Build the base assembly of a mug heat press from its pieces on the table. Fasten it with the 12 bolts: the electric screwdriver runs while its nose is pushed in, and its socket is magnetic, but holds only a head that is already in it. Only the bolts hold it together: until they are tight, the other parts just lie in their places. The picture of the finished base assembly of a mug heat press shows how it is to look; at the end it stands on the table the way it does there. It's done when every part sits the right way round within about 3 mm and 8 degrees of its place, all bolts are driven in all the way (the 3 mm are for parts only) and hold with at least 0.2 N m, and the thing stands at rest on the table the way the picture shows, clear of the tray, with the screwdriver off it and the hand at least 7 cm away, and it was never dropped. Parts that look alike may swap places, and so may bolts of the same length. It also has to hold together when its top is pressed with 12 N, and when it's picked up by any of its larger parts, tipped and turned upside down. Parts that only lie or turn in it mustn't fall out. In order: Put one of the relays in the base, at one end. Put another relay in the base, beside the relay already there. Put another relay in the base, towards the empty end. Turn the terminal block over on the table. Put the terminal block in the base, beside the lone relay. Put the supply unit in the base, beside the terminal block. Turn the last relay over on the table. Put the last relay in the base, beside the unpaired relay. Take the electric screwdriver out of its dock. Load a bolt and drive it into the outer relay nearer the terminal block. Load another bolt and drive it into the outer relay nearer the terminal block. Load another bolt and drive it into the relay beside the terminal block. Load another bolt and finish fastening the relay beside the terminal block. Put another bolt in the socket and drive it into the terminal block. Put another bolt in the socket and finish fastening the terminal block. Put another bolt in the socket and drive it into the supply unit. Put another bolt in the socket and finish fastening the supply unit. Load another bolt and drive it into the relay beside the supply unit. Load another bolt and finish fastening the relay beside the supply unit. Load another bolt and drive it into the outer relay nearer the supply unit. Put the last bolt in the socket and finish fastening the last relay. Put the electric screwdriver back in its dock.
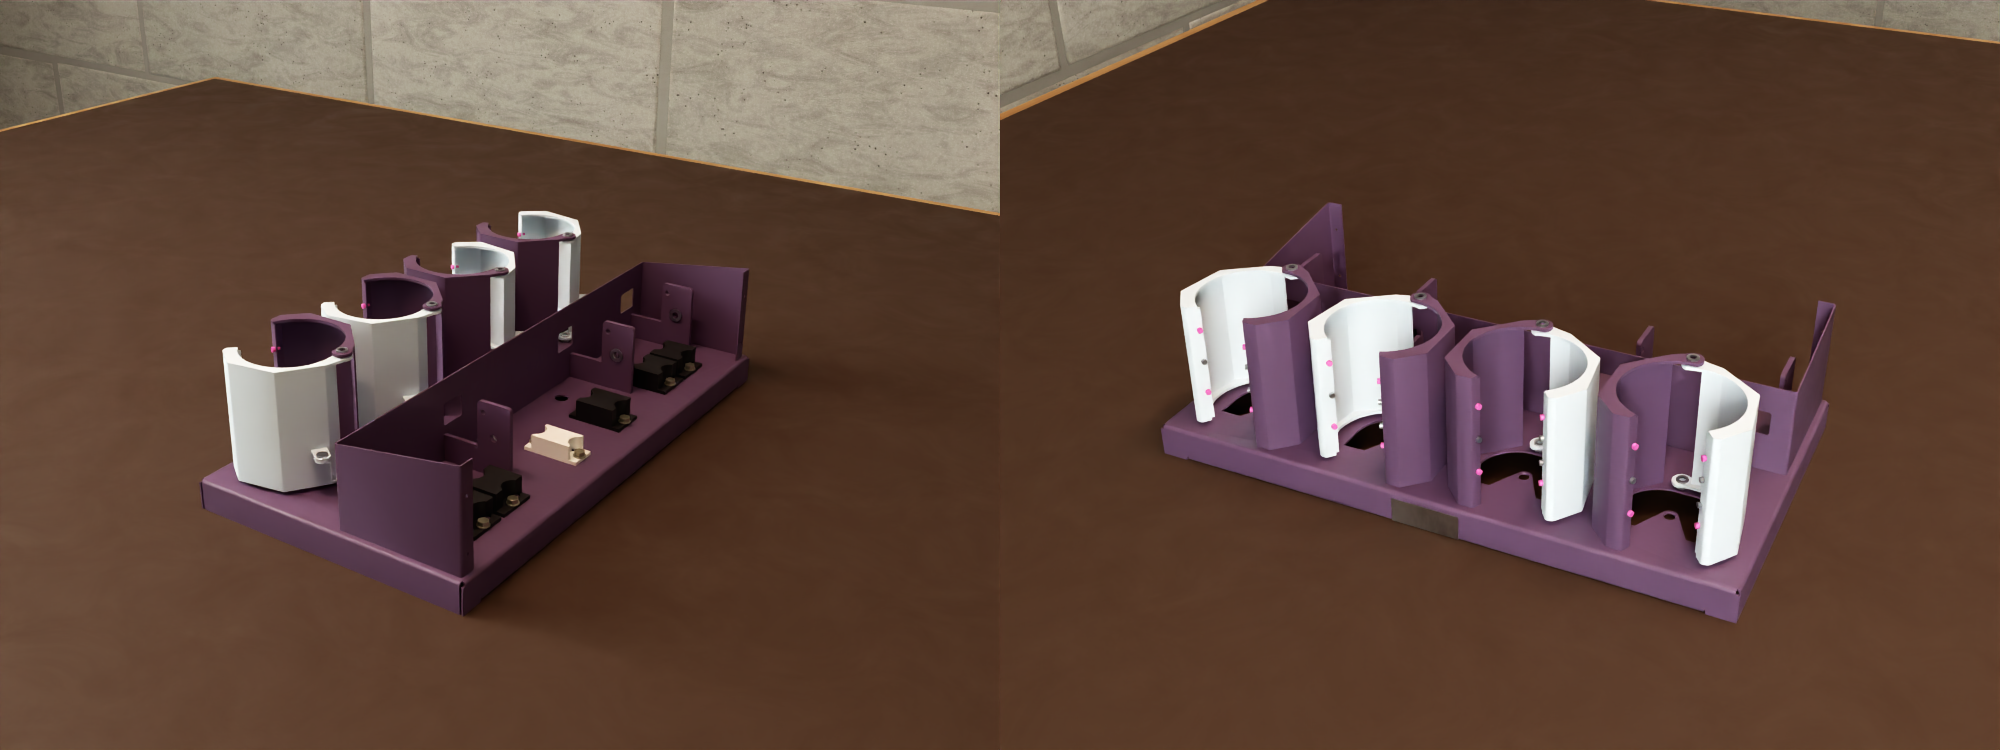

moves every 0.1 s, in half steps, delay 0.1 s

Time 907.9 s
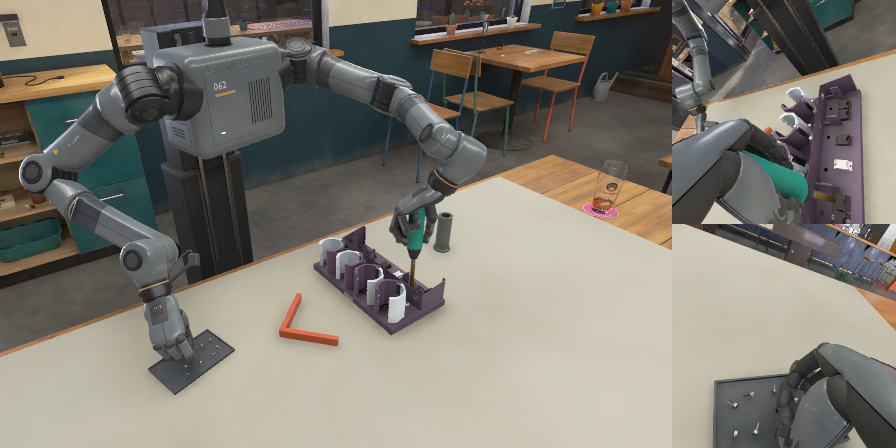C531 R421677418523596512521507403000t517538607i524550609m506544567r487542560e333607488 L542639467509599488597488480028t517475623i526429625m506431624r486457556e535580547

Li500514496m499511496
Li500514496m499511496
Li500514496m499511496
Li500514496m499511496
Li500513497m499511496
Li500513497m499511496
Li500514497m499511496
Li500514496m499511496
Li500514496m499511496
Li500514496m499511496
Lt503473491i500514497m499511496
Li500514497m499511496
Li500514497m499511496
Li500514496m499511496
Li500514496m499511496
Li500514496m499511496
Li500514496m499511496
Li500514496m499511496
Li500514497m499511496
R503494501501500497500 L498498501i500513497m499511496
R508486504506498494500 L498500501i500514497m499511496
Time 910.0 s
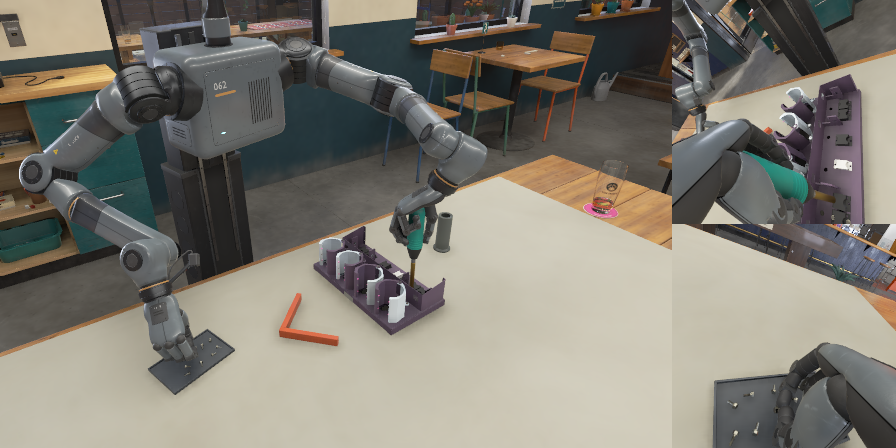C531 R421677418523596512521507403000t517538607i524550609m506544567r487542560e333607488 L542639467509599488597488480028t517475623i526430624m506431624r486457556e535580547

R515478507511498490500 L500502500i500514496m499511496
R524470513517498483500 L500504500i500514496m499511496
R536464519524496477500e489470468 L500508500i500514496m499511496
R548460523527494476500 L500512500i500513497m499511496
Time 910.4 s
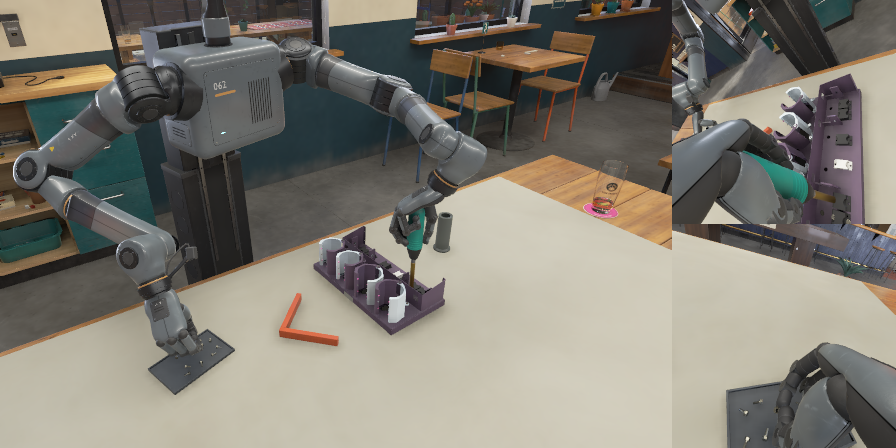C531 R425673420531593520523513404000t517538607i524550609m506544567r487542560e332604485 L542639467509599488597488480028t517475623i526430624m506431624r486457556e535580547

R555464525529494475500 L500512500i500513497m499511496
R558470526529496473500 L501512502i500513497m499511496
R561474530529496473500 Li500513497m499511496
R564478531531494472500 Li500513497m499511496
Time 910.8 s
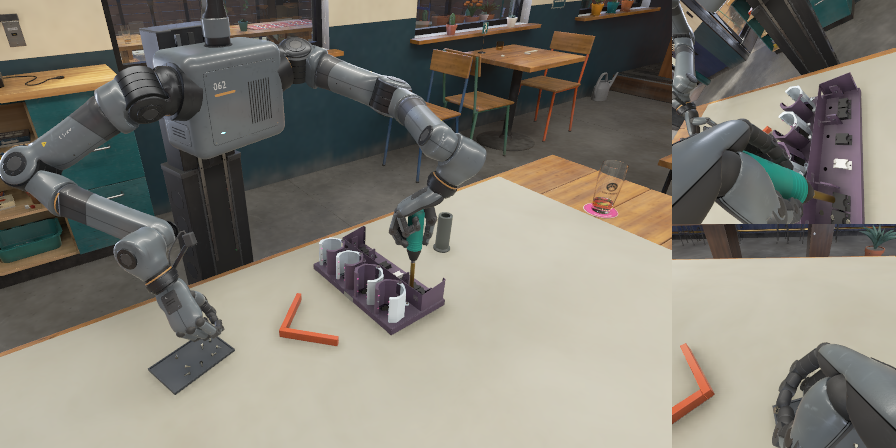C531 R437665427547579540531527409000t517538607i524550609m506544567r487542560e332599477 L542640467510599487597488480028t517475623i526430624m506431624r486457556e534581547

R563482529531494472500 Li500513496m499511496
R562484527529496475500 L502510499i500513496m499511496
R563484529529496475500 Li500513497m499511496
R563486529531496474500 Li500513497m499511496
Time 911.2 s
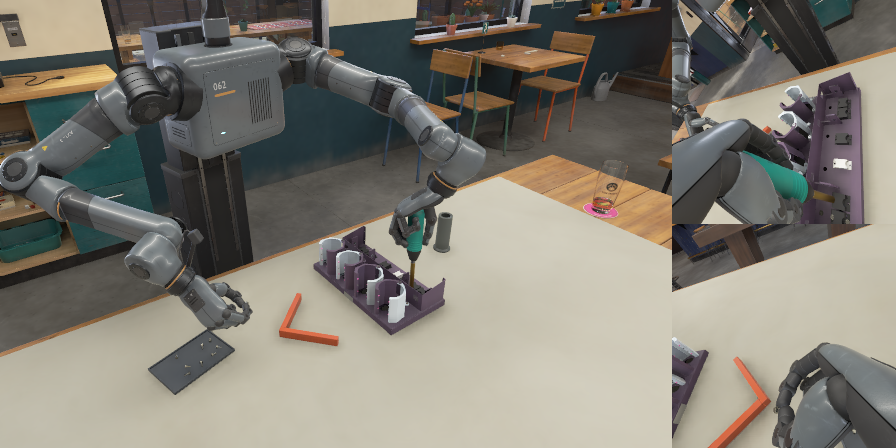C531 R451660434559557557541540418000t517538607i524550609m506544567r487542560e336601471 L542640467510599487597488480028t517475623i526430624m506431624r486457556e534581547

R564488531531494474500 Li500513497m499511496
R564490531531494474500 L501510502i500514497m499511496
R564494533529496475500 Li500514497m499511496
R567496534529496475500 Li500514497m499511496
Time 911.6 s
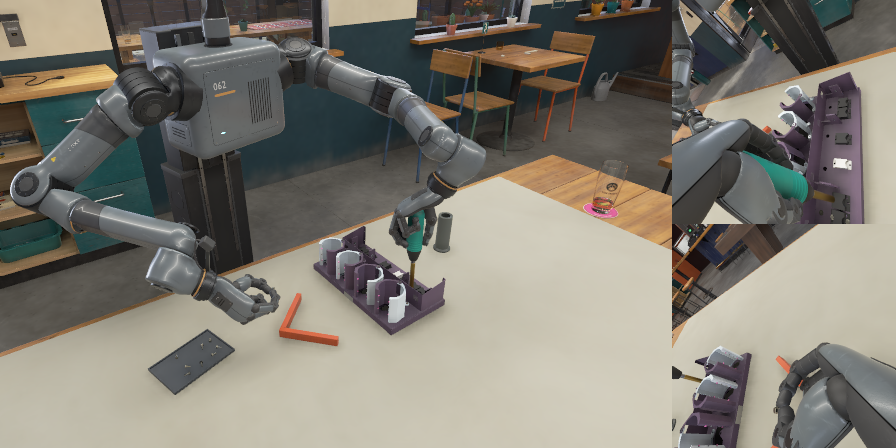C531 R465656441565530570553548430000t517539607i524550609m506544567r487542560e343608467 L542640467510599487597488480028t517475623i526430624m506431624r486457556e534581547

R564500533530496477500 Li500513497m499511496
R559502528526496478500 Li500513497m499511496
R546506522520498485500 L502510499i500513496m499511496
R533508516515498488500 Li500514496m499511496
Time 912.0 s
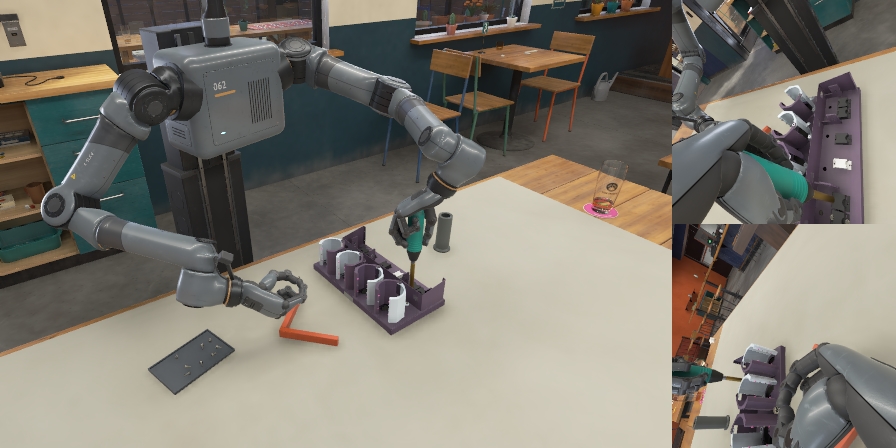C531 R479655449566502575564551443000t517539607i524550609m506544567r487542560e354620469 L542640467510599487597488480028t517475623i526430624m506431624r486457556e534581547

R518506509508498493500 L501510502i500514497m499511496
Li500513497m499511496
R502502499 Li500513497m499511496
Li500513497m499511496
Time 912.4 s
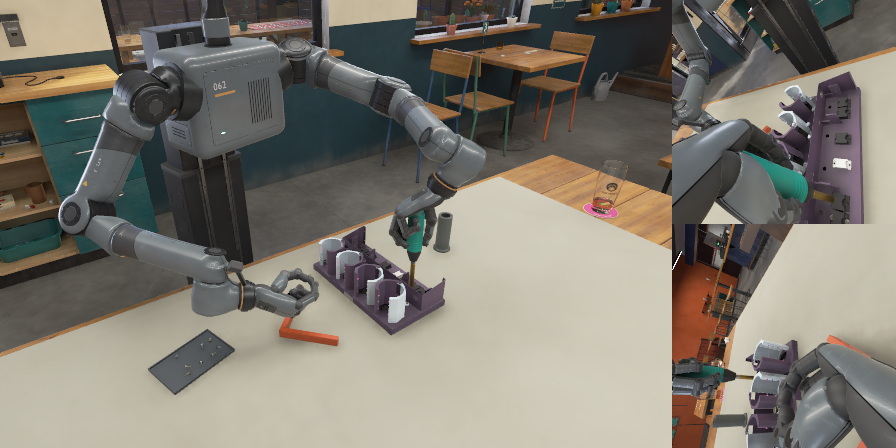C531 R483655451565493576568551447000t517539607i524550609m506544567r487542560e359624471 L542641467510599487597488480028t517475623i526430624m506431624r486457556e534581547

Li500514497m499511496
Li500514497m499511496
L501510502i500514497m499511496
Li500513496m499511496
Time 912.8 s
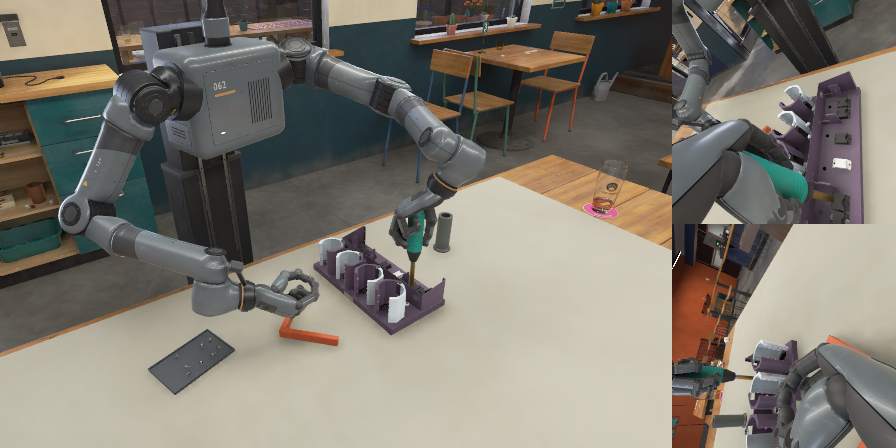C531 R484655451565493576567552447000t517539607i524550609m506544567r487542560e359624470 L542641467510599487597488480028t517475623i526430624m506431624r486457556e534581547

Li500513496m499511496
Li500513496m499511496
Li500513497m499511496
L501510502i500513497m499511496
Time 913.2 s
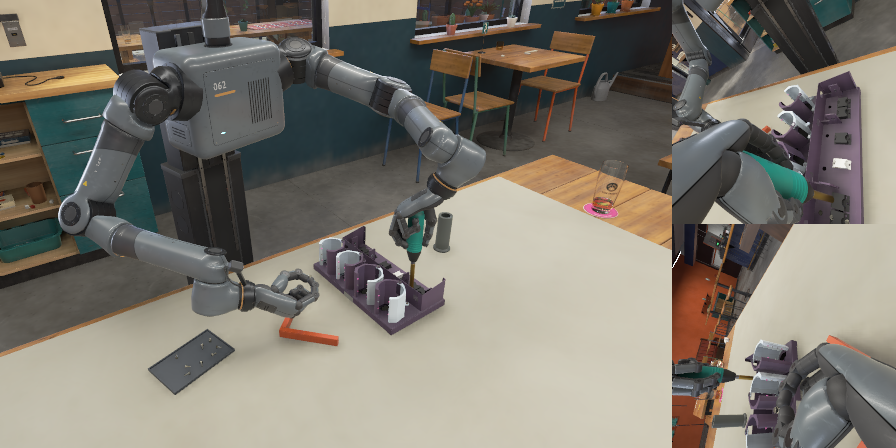C531 R484655451565493576567552447000t517539607i524550609m506544567r487542560e359624470 L542641467510599487597488480028t517475623i526430624m506431624r486457556e534581547

Li500513497m499511496
Li500513497m499511496
Li500514497m499510496
L501510502i500514497m499509497
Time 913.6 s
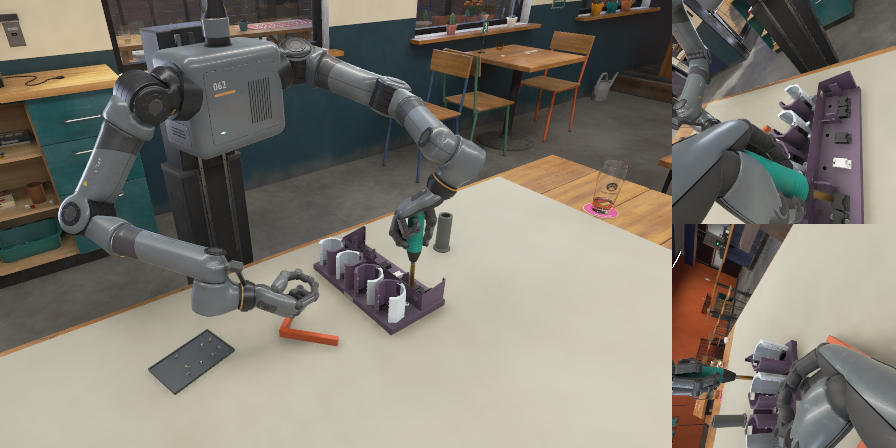C531 R484655451565493576567552447000t517539607i524550609m506544567r487542560e359624470 L542641467510599487597488481028t521475624i526429624m506432624r486457556e534581547

Lt500473491i500514497m499510497
Li500514497m499510497
L501508502i500514496m499510496
L501506502i500514496m499511496
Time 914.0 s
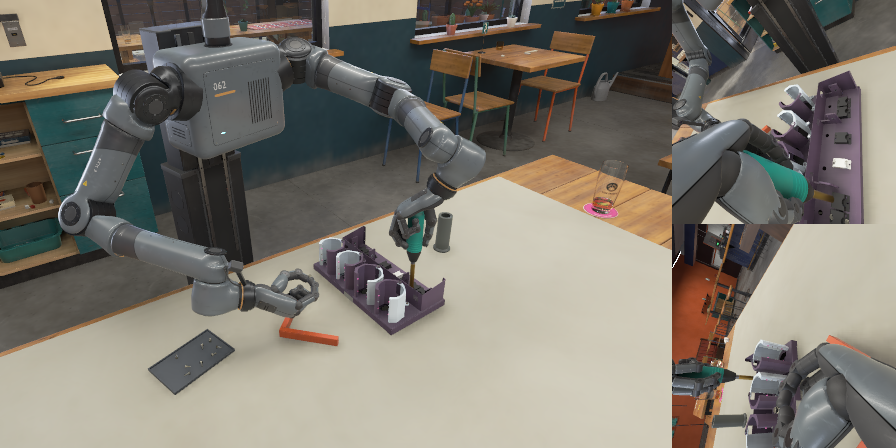C531 R484655451565493576567552447000t517539607i524550609m506544567r487542560e359624470 L542641467510599487597488481028t518475623i526429624m506431624r486457556e534581547

L500500500i500514496m499511496
L500496500i500514497m499510497
L501490502i500513497m499510496
L501482502i500514497m499510496
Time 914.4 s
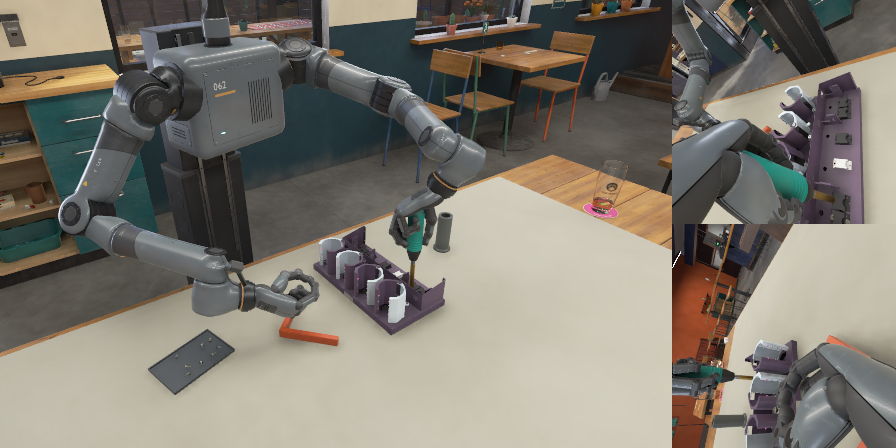C531 R484655451565493576567552447000t517539607i524550609m506544567r487542560e359624470 L542640467510599488597488481028t517475623i526430624m506431624r486457556e534581547

L500472500i500514497m499511496
L498464501i500514496m499511496e504480501
L497472503i500514496m499511496
L500480500i500514496m499511496
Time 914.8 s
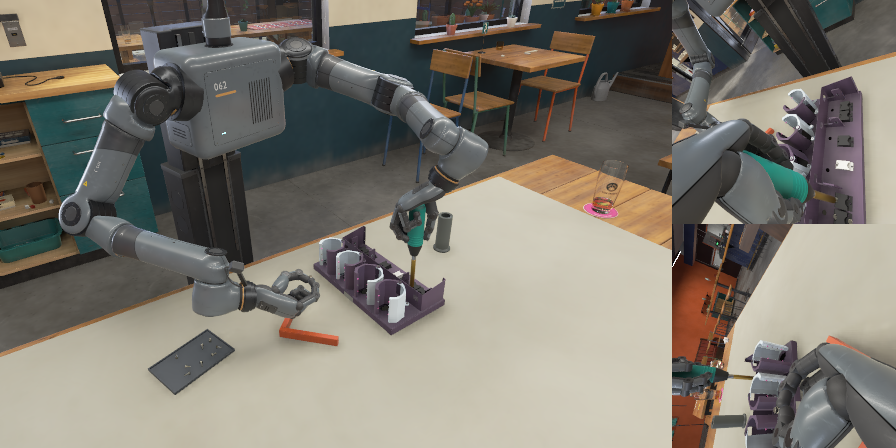C531 R484655451565493576567552447000t517539607i524550609m506544567r487542560e359624470 L542636467509599488597488480028t517475623i526429625m506431624r486457556e535579548

L500490500i500514497m499511496
L500494500i500514497m499511496
Li500514497m499511496
Li500514496m499511496
